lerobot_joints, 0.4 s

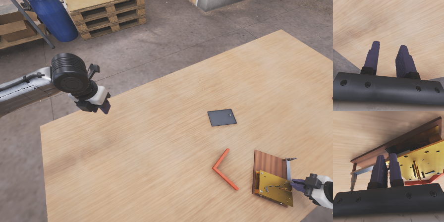R joints 65 108 -109 114 95 -37 -54, 225 -553 60, 18 21 -96, -78 63 0, 8. L joints 88 56 -83 119 92 -95 -124, 451 250 277, 0 1 -100, -12 -99 -1, 32. Torso joints 324. Base. Head 2 62. Camera 224 2 694, 47 2 -88, 3 -100 0
{"right_j1.pos": 64.6, "right_j2.pos": 108.0, "right_j3.pos": -109.0, "right_j4.pos": 114.3, "right_j5.pos": 95.2, "right_j6.pos": -36.8, "right_j7.pos": -54.4, "right_grip.pos": 9, "left_j1.pos": 88.5, "left_j2.pos": 55.5, "left_j3.pos": -83.1, "left_j4.pos": 118.8, "left_j5.pos": 91.6, "left_j6.pos": -95.5, "left_j7.pos": -123.6, "left_grip.pos": 34, "t1.pos": 323.8, "forward.pos": 0.0, "left.pos": 0.0, "turn_left.pos": 0.0, "pan.pos": 2.0, "tilt.pos": 62.1}

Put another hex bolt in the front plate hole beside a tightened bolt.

{"right_j1.pos": 65.0, "right_j2.pos": 107.9, "right_j3.pos": -109.4, "right_j4.pos": 114.2, "right_j5.pos": 95.1, "right_j6.pos": -36.7, "right_j7.pos": -54.4, "right_grip.pos": 25, "left_j1.pos": 88.3, "left_j2.pos": 55.5, "left_j3.pos": -83.2, "left_j4.pos": 118.8, "left_j5.pos": 91.5, "left_j6.pos": -95.4, "left_j7.pos": -123.6, "left_grip.pos": 34, "t1.pos": 322.7, "forward.pos": 0.0, "left.pos": 0.0, "turn_left.pos": 0.0, "pan.pos": 1.8, "tilt.pos": 62.0}
